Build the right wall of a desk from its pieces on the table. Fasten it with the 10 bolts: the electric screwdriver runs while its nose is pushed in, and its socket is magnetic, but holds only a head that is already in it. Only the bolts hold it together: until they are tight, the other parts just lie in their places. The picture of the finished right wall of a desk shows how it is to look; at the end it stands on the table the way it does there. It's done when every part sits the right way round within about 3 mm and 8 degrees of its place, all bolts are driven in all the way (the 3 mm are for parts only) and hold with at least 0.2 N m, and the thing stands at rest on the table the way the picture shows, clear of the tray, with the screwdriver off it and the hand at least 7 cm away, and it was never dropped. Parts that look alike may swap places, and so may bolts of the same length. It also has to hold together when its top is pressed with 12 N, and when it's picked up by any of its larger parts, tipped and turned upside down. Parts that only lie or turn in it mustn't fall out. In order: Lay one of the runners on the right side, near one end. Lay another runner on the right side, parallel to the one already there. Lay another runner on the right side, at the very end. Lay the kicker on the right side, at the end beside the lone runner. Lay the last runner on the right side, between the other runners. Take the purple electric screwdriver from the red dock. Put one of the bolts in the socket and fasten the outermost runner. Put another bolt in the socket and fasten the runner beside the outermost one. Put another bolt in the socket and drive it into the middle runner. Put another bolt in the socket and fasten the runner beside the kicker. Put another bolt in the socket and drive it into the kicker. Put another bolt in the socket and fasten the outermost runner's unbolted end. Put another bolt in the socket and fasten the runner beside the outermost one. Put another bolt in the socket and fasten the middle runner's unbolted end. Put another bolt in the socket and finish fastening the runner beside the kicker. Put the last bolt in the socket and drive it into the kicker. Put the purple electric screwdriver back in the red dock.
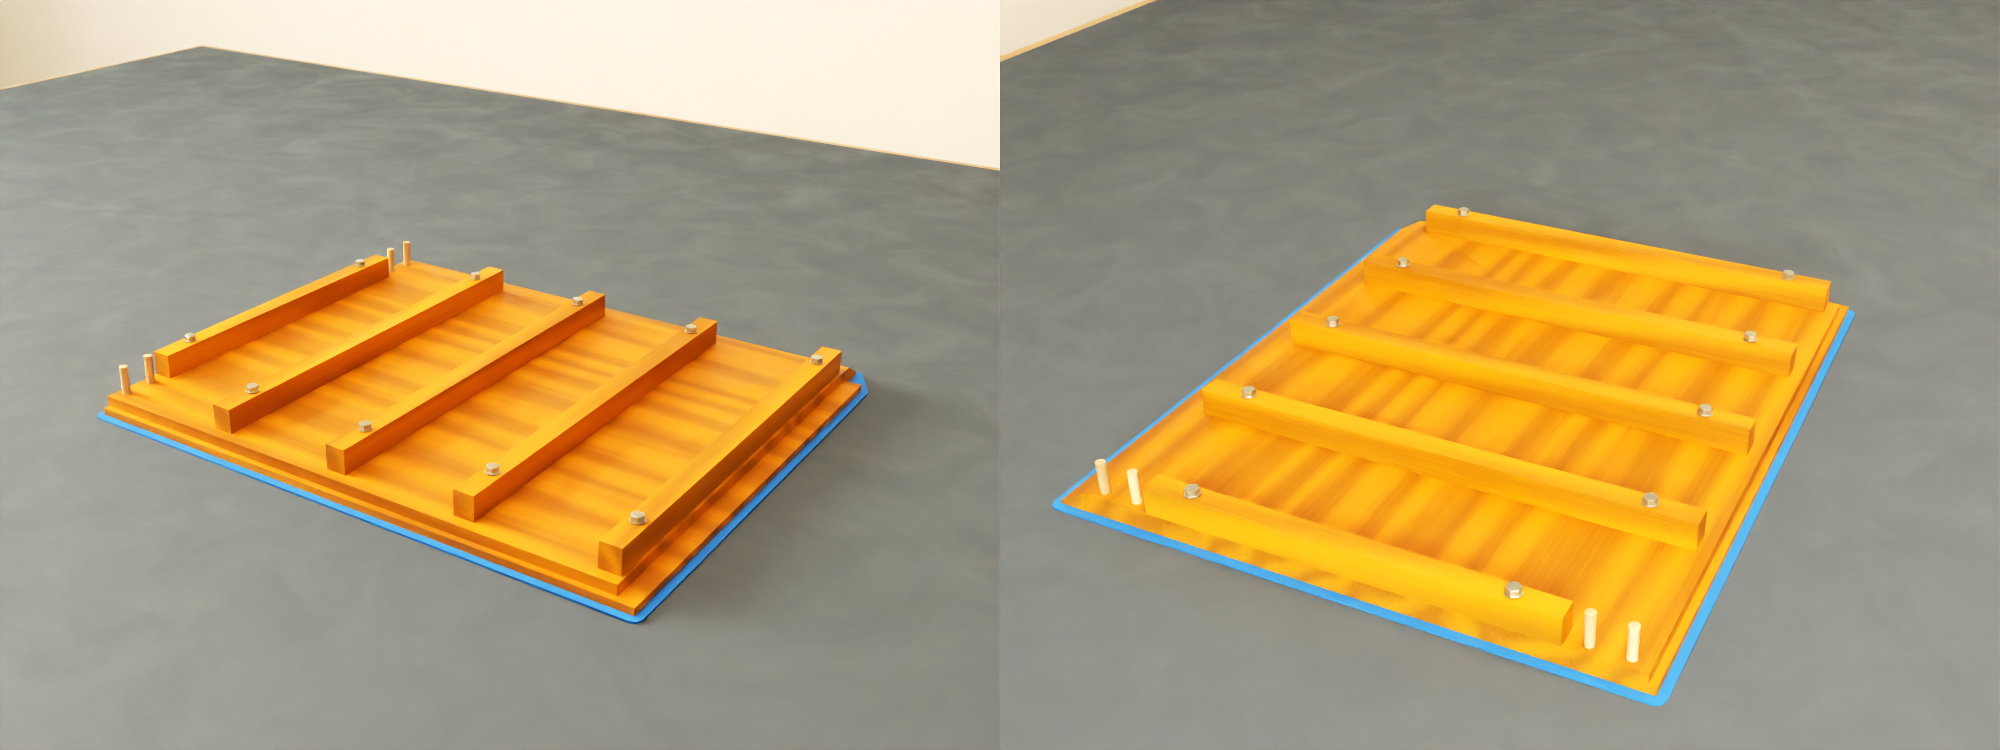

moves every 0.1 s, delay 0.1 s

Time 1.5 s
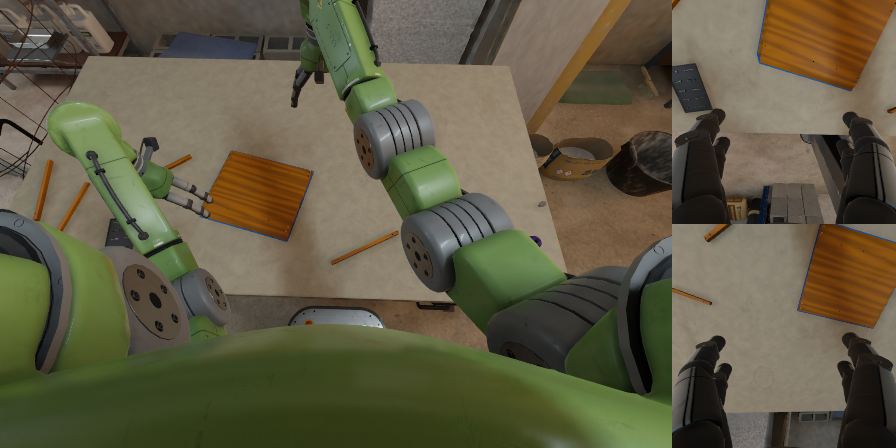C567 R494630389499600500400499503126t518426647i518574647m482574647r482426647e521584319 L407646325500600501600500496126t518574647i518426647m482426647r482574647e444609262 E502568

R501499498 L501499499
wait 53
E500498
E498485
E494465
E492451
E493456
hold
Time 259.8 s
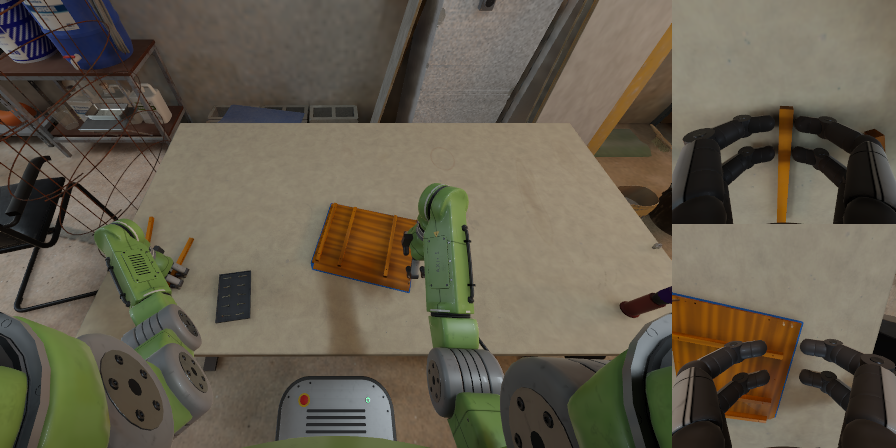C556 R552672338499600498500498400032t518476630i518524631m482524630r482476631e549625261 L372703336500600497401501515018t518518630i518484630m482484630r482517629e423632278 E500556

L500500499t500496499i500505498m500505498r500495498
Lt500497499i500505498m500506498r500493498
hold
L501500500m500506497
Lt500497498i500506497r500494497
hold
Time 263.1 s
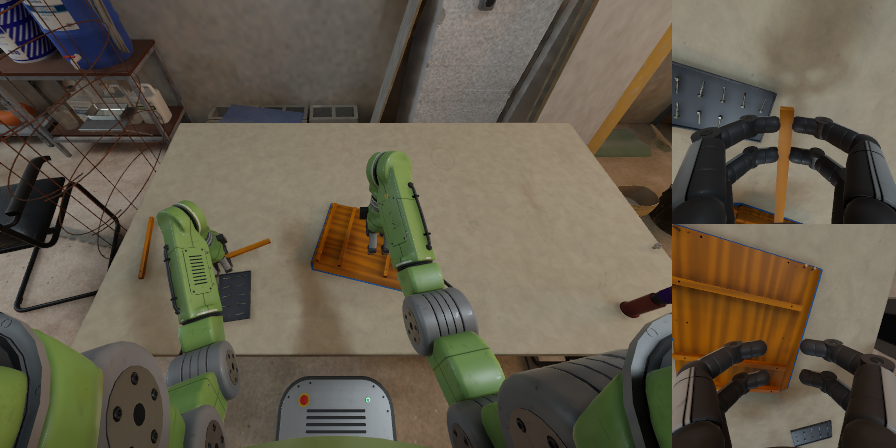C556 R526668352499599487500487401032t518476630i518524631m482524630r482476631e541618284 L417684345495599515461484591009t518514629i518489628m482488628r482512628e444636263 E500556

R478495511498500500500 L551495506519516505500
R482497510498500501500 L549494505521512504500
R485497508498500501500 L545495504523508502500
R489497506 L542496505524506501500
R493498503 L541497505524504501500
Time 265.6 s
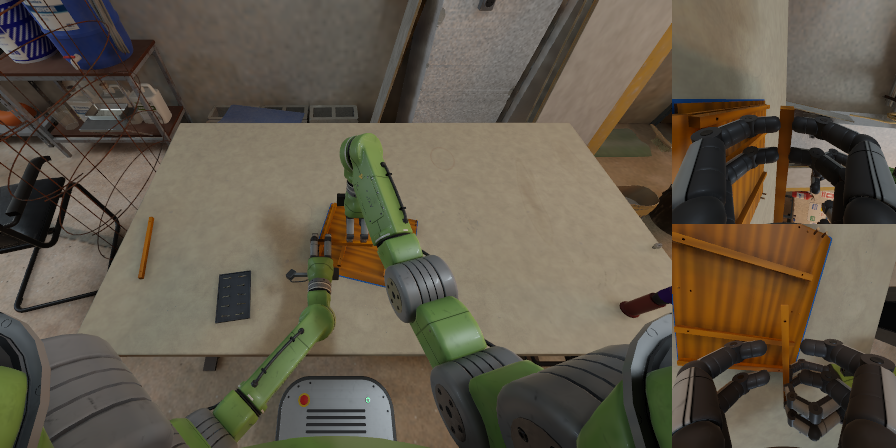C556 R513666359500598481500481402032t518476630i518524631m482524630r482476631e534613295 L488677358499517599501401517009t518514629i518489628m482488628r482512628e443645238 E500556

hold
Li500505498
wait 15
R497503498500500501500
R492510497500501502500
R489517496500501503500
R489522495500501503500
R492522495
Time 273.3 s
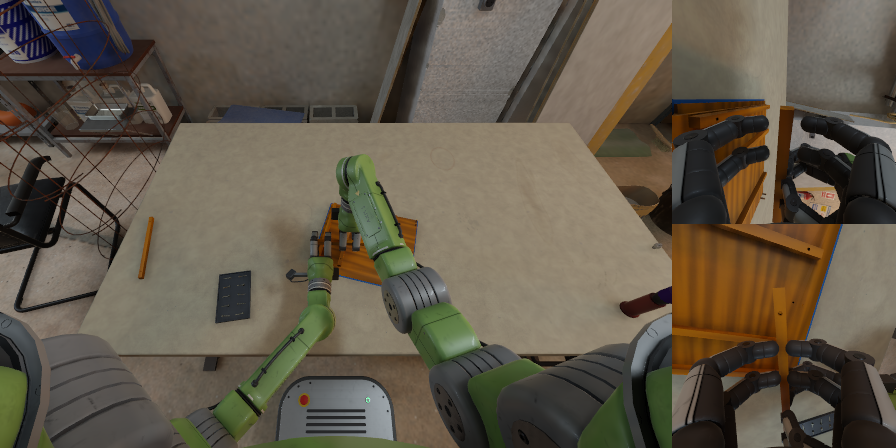C556 R508679357495598481500481402006t518488629i518510629m482510629r482489629e534620293 L488677358499517599501401517031t518524630i518477630m482477630r482523630e443645238 E500556

L500497494
L500495489
Rt500502499 L500494482
R502500499500499500500 L499494476
R509501501501493501500 L492494474499500500500
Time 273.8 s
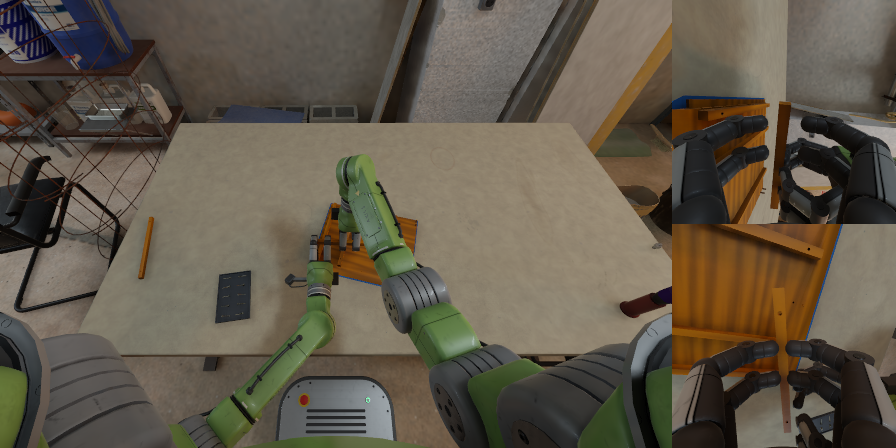C556 R508679357495598481500481402006t518488629i518509629m482510629r482489629e534620293 L488675353499517598501402517031t518524630i518476630m482476631r482524631e440645235 E500556

R516503503503486502500 L484494475497500500500
R522504505504480503500 L478494481489500500500
R525504505504477503500 L475495487481499500500
R528504506504476502500 L475494491477499500500
R529505507504475502500 L476495494476500500500
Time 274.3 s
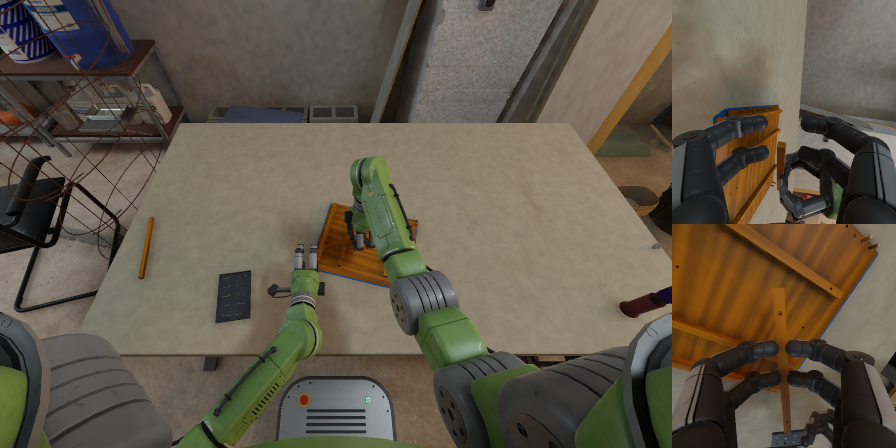C556 R518681359496599485530487406006t518488629i518509629m482510629r482489629e537621292 L478673343498536593501407536031t518524630i518476630m482476631r482524631e432640225 E500556

R529505507504474502500 L477496497476500500500
R528505507505474502500 L478497498476500500500
R528506506505474501500 L479496498476501500500
R529507506504474501500 L479495497476501500500
R529505506504474501500 L478496497475500501500
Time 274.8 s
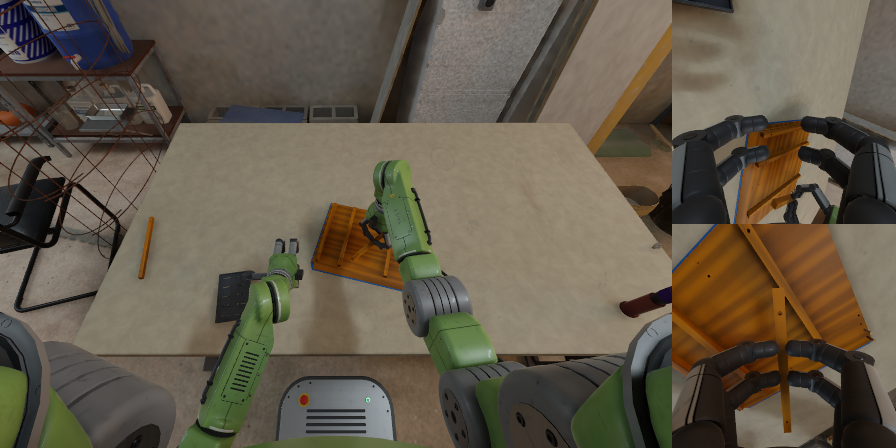C556 R532684363498600491570495429006t518488629i518509629m482510629r482489629e543621290 L466672342499572570501430572031t518524630i518476630m482476631r482524631e441638223 E500556

R529504506504474500500 L477498497475500501500
R528504505504475500500 L477498497475500501500
R527505503504477499500 L476498497475500501500
R525508502503481499500 L476499498475500501500
R522510502502487499500 L476500498475499501500
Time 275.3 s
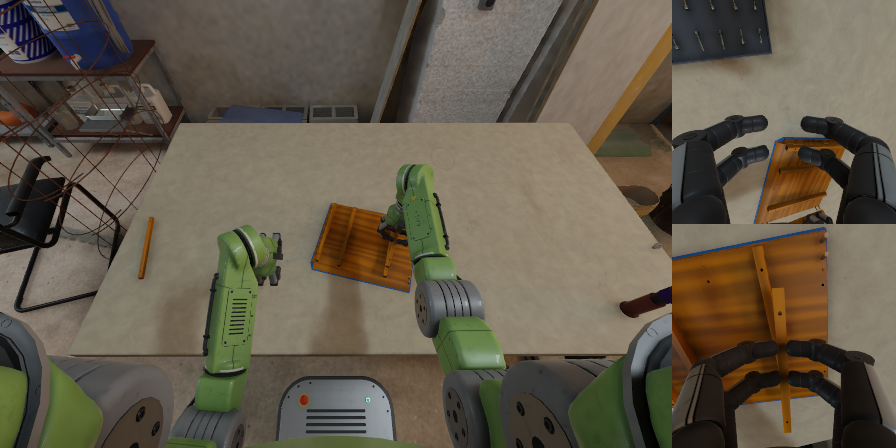C556 R546687366500600497594499466006t518488629i518509629m482510629r482489629e548622289 L454672339499594533502467594031t518524630i518476630m482476631r482524631e449637242 E500556

R518513502501493500500 L478499499476499501500
R514513502 L481498499480499501500
R510511501 L488498499487500501500
R508508501 L494499498493500501500
hold
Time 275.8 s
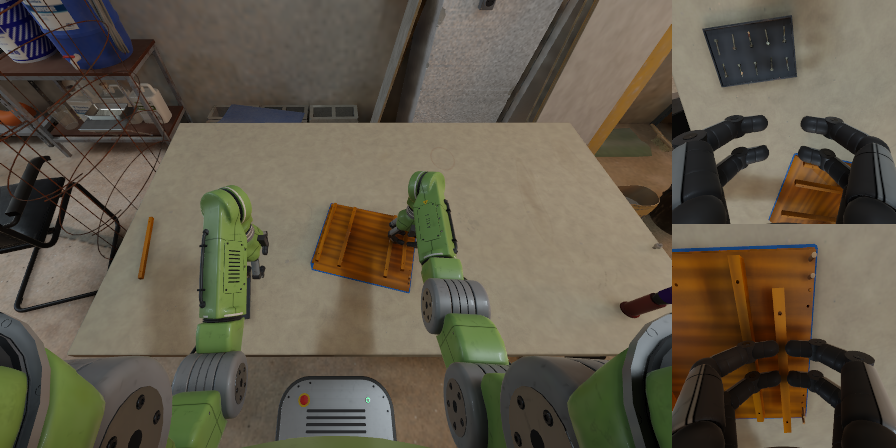C556 R554693367500600498597499475006t518488629i518509629m482510629r482489629e551623290 L445672338499600501502499600031t518524630i518476630m482476631r482524631e449630261 E500556

hold
hold
R500500499
hold
Rr500510494
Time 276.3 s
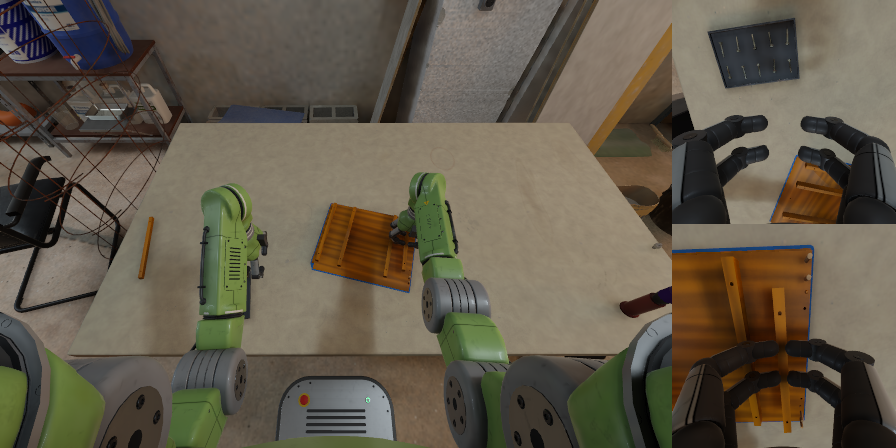C556 R555694367500600498597499475006t518488629i518509629m482510629r482489629e551623290 L445672338498600500501500600031t518524630i518476630m482476631r482524631e449629262 E500556

hold
L500499499
hold
hold
R500499499
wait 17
R502500499501500500500
R505501498
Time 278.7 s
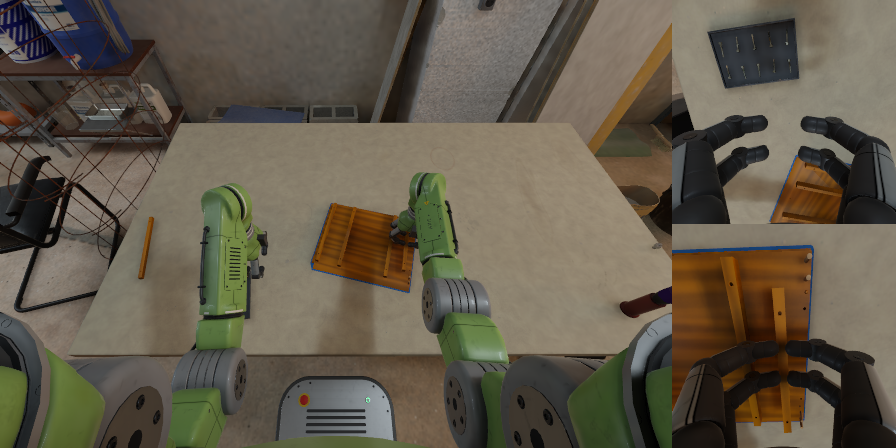C556 R555694367500600499597499475006t518488629i518509629m482511629r482489629e551623290 L445672338498600500501500600031t518524630i518476630m482476631r482524631e449629262 E500556

R506501497
R506501497501501499500
R506501498
R506501498501501500500
R506501497501501500500
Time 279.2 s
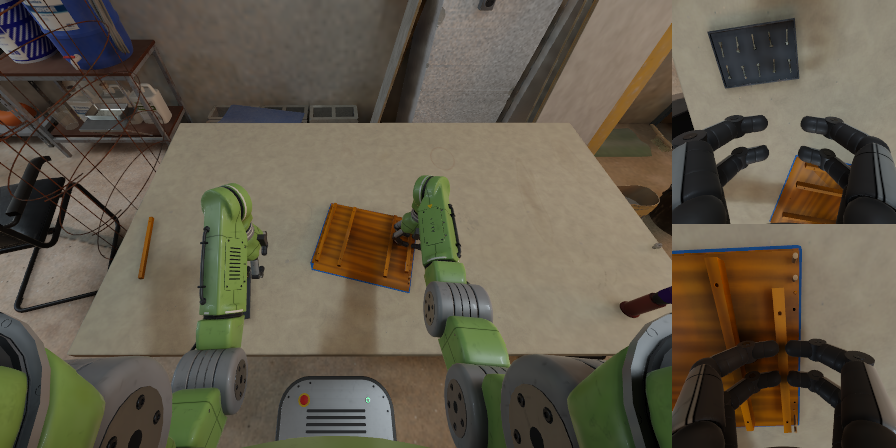C556 R558695366501600500597499474006t518488629i518509629m482511629r482489629e552624289 L445672338498600500501500600031t518524630i518476630m482476631r482524631e449629262 E500556

R506501497
R506501497
R505501498501500500500
R504503498
R503504499501501500500t500503498
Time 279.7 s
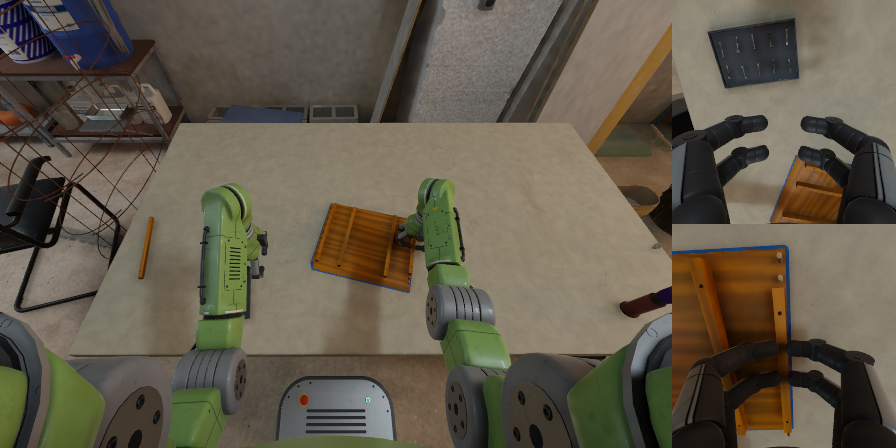C556 R561696365501600501596499473006t518488629i518509629m482511629r482489629e553625287 L445672338498600500501500600031t518524630i518476630m482476631r482524631e449629262 E500556

R501504500
R500504500
R499504499
R500499499t500502499
R500499499
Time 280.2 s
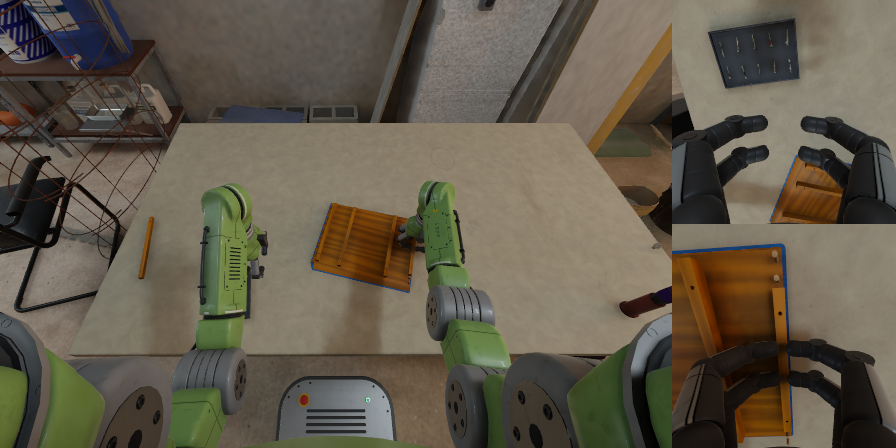C556 R562698366501600502596500472006t518488629i518510628m482511629r482489629e553626288 L445672338498600500501500600031t518524630i518476630m482476631r482524631e449629263 E500556

hold
hold
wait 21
Rt500501499i500496498m500496498r500506497
Rt500501500i500499500m500499500r500501500
Rt500499500i500501500m500501500r500499500
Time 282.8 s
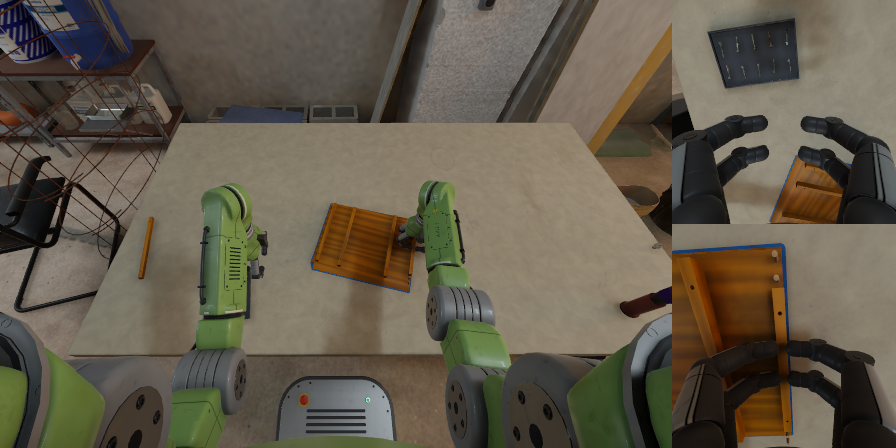C556 R562698366501600502596500472006t518488629i518509628m482511629r482489629e553626287 L445672338498600500501500600031t518524630i518476630m482476631r482524631e449629262 E500556

Rt500498500i500502500m500502500r500498500
Rt500497500i500503500m500502500r500497500
Rt500497500i500503500m500503500r500497500
Rt500495501i500507501m500506501r500494501
Ri500507501m500506501
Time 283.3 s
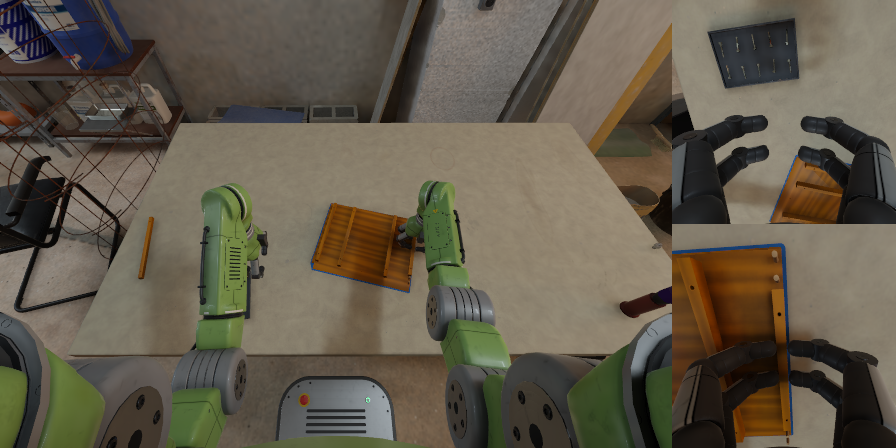C556 R562698366501600502596500472011t518485629i518512629m482513629r482486629e553626287 L445672338498600500501500600031t518524630i518476630m482476631r482524631e449629262 E500556

Rt500496501i500506501m500505501r500496501
Rt500498501
Ri500502501
Rr500499500
hold
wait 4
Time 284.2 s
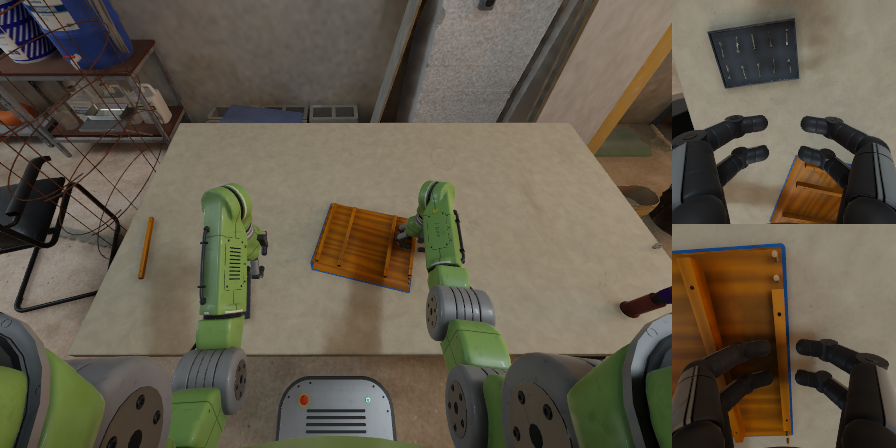C556 R562698366501600502596500472024t518480631i518520631m482519630r482480631e553626287 L445672338498600500501500600031t518524630i518476630m482476631r482524631e449629262 E500556

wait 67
R500498499t500499500i500502500m500502500r500498500
R499489498
R499477498t500498500m500502500r500498500
R499465499t500498500i500502500m500502500r500498500
R499459499
R500463499
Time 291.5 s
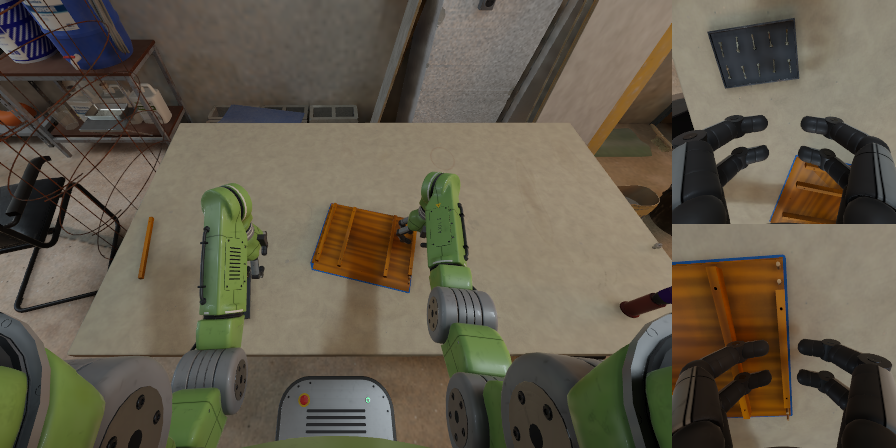C556 R561687365501600503596500472029t518478631i518522631m482522630r482478631e553624286 L445672338498600500501500600031t518524630i518476630m482476631r482524631e449629262 E500556

R500473498
R500485498
hold
hold
hold
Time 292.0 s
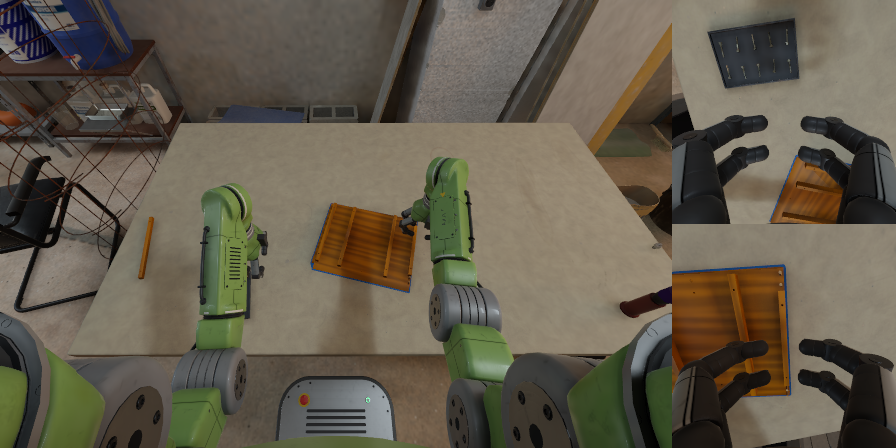C556 R561678365501600502596500472030t518477631i518523631m482522630r482477631e553620286 L445672338498600500501500600031t518524630i518476630m482476631r482524631e449629262 E500556

hold
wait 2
B504504500
B513513499
B520522499
B522524499
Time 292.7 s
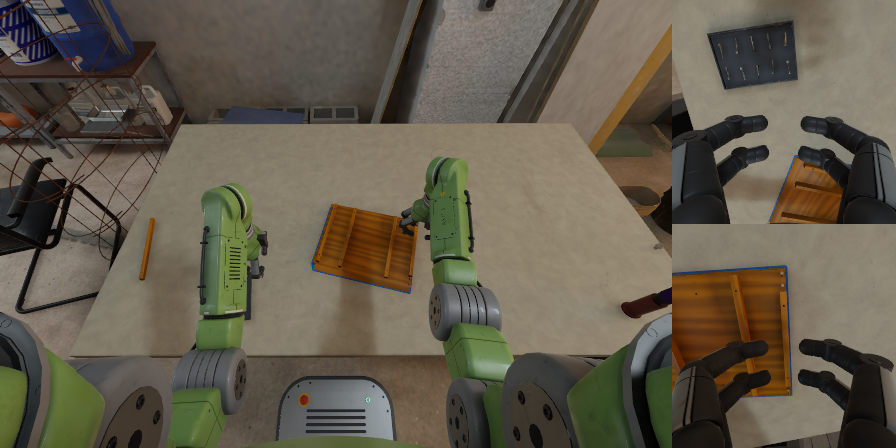C555 R560678366500600502596500472030t518477631i518523631m482522630r482477631e551620288 L444671339498600500501500600031t518524630i518476630m482476631r482524631e447629264 E500556

B515517499
hold
hold
hold
hold
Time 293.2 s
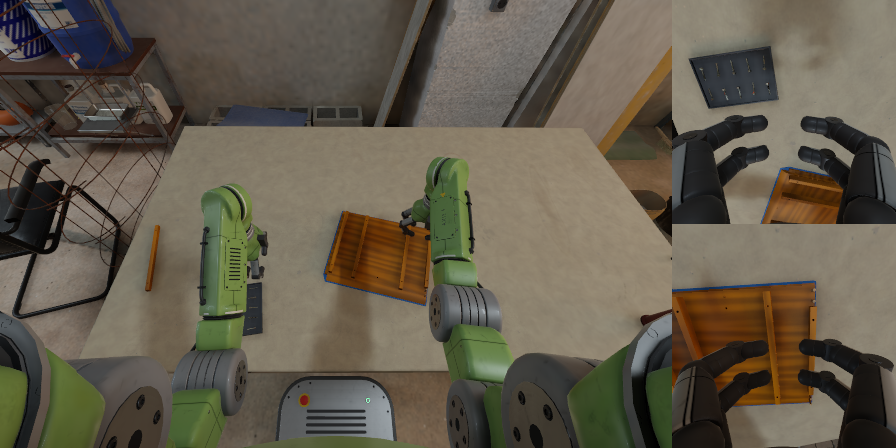C556 R563678363502600502596499472030t518477631i518523631m482522630r482477631e556620283 L446673336499600499501501600031t518524630i518476630m482476631r482524631e451629259 E500556

hold
hold
hold
hold
hold
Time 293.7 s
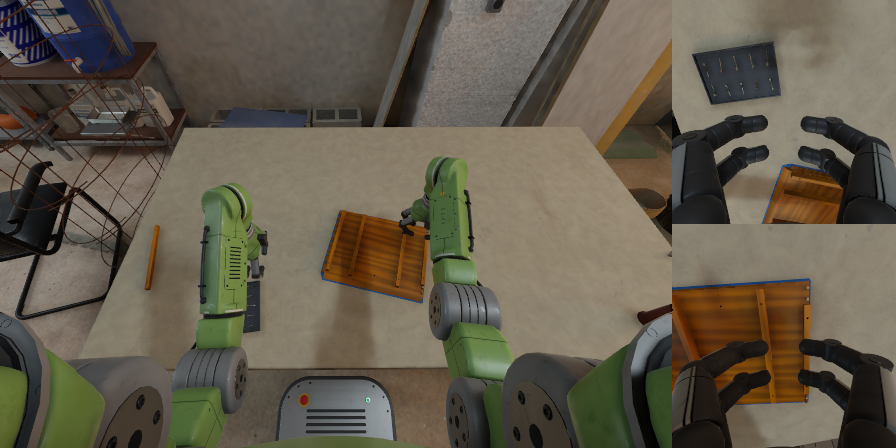C556 R561678365501600502596499472030t518477631i518523631m482522630r482477631e553620286 L445672338498600499501501600031t518524630i518476630m482476631r482524631e449629262 E500556

hold
hold
hold
hold
hold
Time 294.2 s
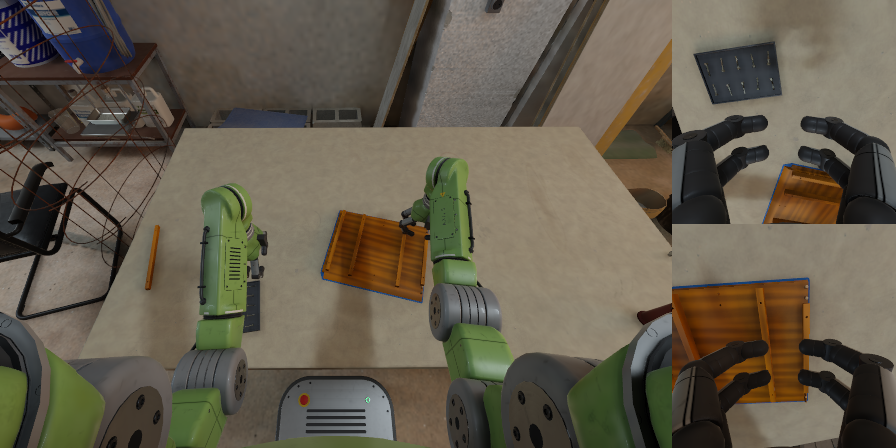C556 R561678365501600502596500472030t518477631i518523631m482522630r482477631e553620287 L445672338498600500501500600031t518524630i518476630m482476631r482524631e448629263 E500556

hold
hold
hold
hold
hold
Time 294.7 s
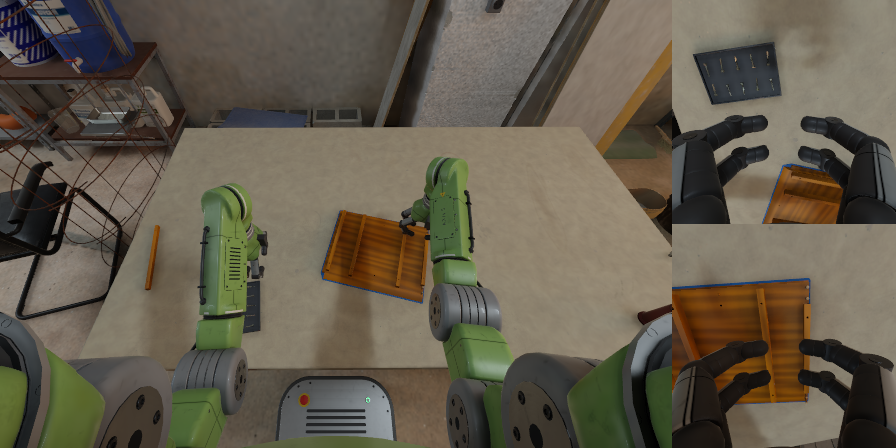C556 R561678365501600502596500472030t518477631i518523631m482522630r482477631e553620286 L445672338498600500501500600031t518524630i518476630m482476631r482524631e449629262 E500556

hold
hold
hold
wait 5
L492502501500490500500
L482506503500477500500
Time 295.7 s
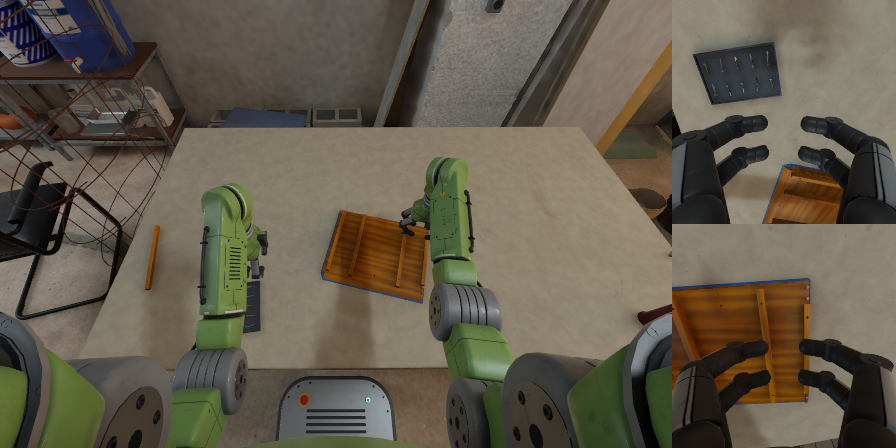C556 R561678365501600502596500472030t518477631i518523631m482522630r482477631e553620286 L445672338498600500501500600031t518524630i518476630m482476631r482524631e449629262 E500556

L473510505500466500500
L468511507500460500500i500501500
L465511508500457501500
L465511508500457501500
L466511507500458501500
